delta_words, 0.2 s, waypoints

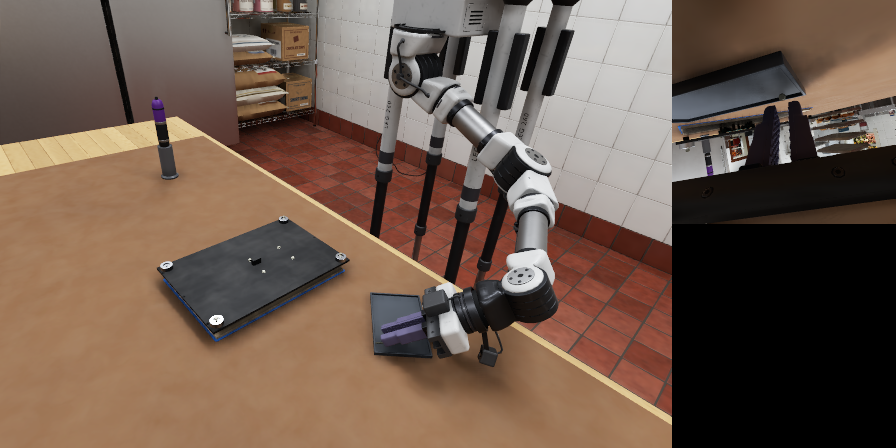R 117 501 473, -83 55 12, -14 0 -99, 11. Base. Camera 529, 3 52 85, 100 -6 0

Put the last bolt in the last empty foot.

R down 6 tipaway 0 B500501500
